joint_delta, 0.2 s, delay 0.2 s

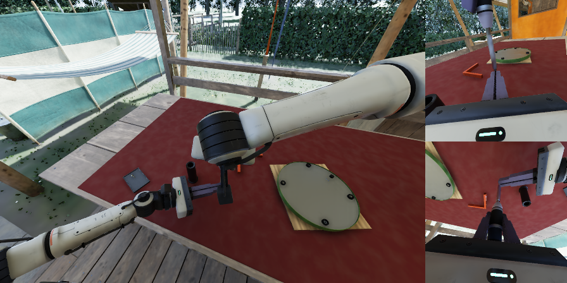R joints 109 10 -103 117 -110 85 -68, 444 -1 247, 56 -3 -83, 5 100 0, 31. L joints 16 45 -56 104 -45 15 -99, 426 9 89, 41 -89 -20, -91 -42 0, 3. Torso joints 380. Base. Camera 152 8 593, 72 7 -69, 9 -100 0

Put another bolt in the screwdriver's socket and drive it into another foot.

R500542498534476453426469 L509507492509498492510498 B500500500
